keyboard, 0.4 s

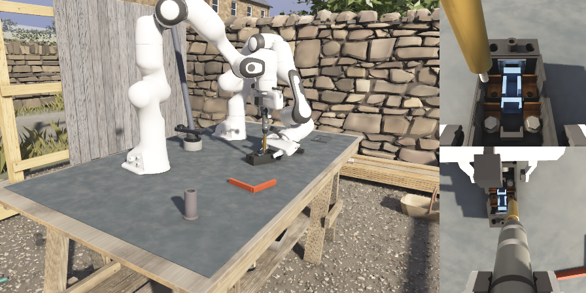R 212 255 1489, 1 100 0, 49 -1 -87, 31. L 243 448 1532, -78 43 -45, -50 0 87, 76. Camera 490, 0 27 96, 100 -2 0

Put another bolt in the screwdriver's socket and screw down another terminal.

R> x31 L> a4 f1 s3
